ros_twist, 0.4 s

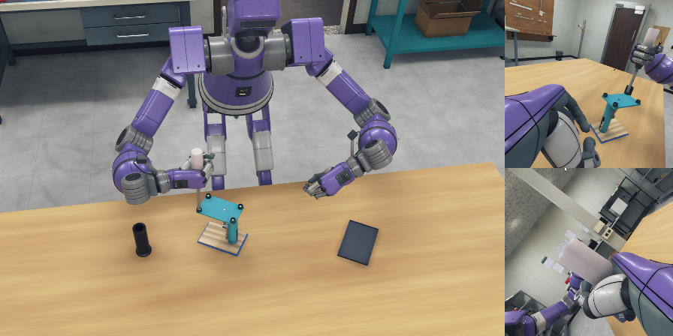R 446 -158 307, -75 67 0, 67 75 3, 0, tips 35 63 103, 20 37 69, 5 36 68, -9 33 63. L 490 119 192, -43 -59 -69, -76 65 -9, 2, tips 18 -34 106, 18 -59 108, 6 -43 74, -10 -40 66. Base. Camera 1502 -246 1362, -68 13 -72, 17 99 3

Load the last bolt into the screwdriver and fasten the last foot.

right_twist: {linear: {x: -0.001, y: 0.000, z: 0.029}, angular: {x: 0.00, y: 0.00, z: 0.00}}
right_gripper: {position: 0.000}
right_thumb: {thumb_x: 0.000, thumb_y: 0.000, thumb_z: 0.000}
right_index: {index_x: 0.000, index_y: 0.000, index_z: 0.000}
right_middle: {middle_x: 0.000, middle_y: 0.000, middle_z: 0.000}
right_ring: {ring_x: 0.000, ring_y: 0.000, ring_z: 0.000}
left_twist: {linear: {x: 0.000, y: 0.000, z: 0.000}, angular: {x: 0.00, y: 0.00, z: 0.00}}
left_gripper: {position: 0.003}
left_thumb: {thumb_x: 0.000, thumb_y: 0.000, thumb_z: 0.000}
left_index: {index_x: 0.000, index_y: 0.000, index_z: 0.000}
left_middle: {middle_x: 0.000, middle_y: 0.000, middle_z: 0.000}
left_ring: {ring_x: 0.000, ring_y: 0.000, ring_z: 0.000}
cmd_vel: {linear: {x: 0.000, y: 0.000}, angular: {z: 0.000}}
